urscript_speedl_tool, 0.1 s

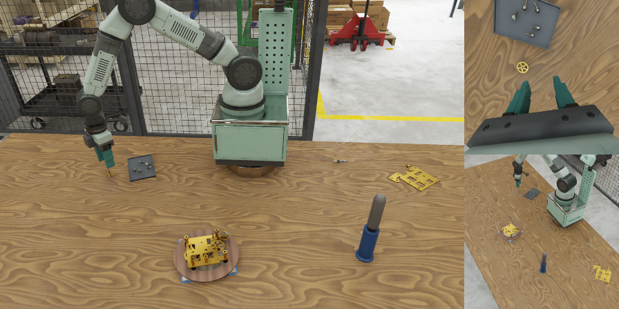R -454 695 988, 0 100 1, 69 0 -72, 46. Camera 806, -2 57 82, 100 3 0

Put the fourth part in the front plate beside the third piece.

speedl(in_tool([0.035, -0.124, 0.043, -0.01, 0.02, -0.30]), a=5)
rq_move(129)
